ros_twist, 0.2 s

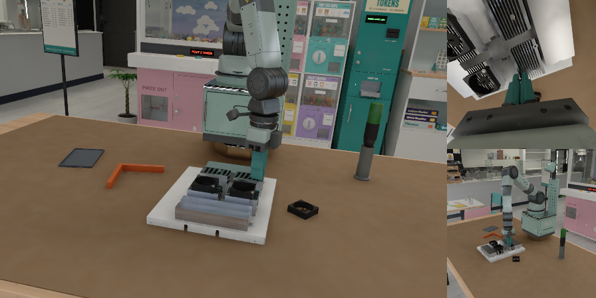R 377 94 81, 0 0 -100, -97 23 0, 6. Camera 1210 152 428, -93 -17 -33, -20 98 7

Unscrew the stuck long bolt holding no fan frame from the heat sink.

twist: {linear: {x: 0.005, y: -0.002, z: 0.000}, angular: {x: 0.00, y: 0.00, z: 0.06}}
gripper: {position: 0.021}
